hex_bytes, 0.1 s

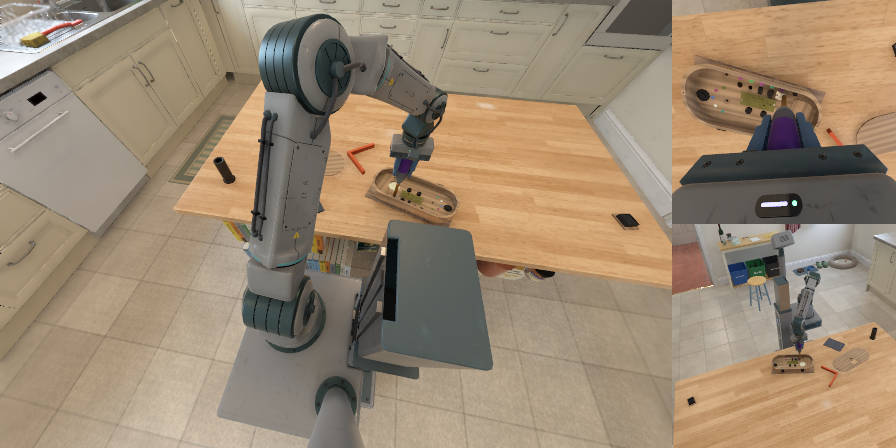R 212 518 517, 0 100 1, -99 0 16, 34. Base. Head -80 58. Camera 667, 0 85 53, 100 0 0

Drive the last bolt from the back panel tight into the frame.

7FC8047F9800800800C72800800800800800
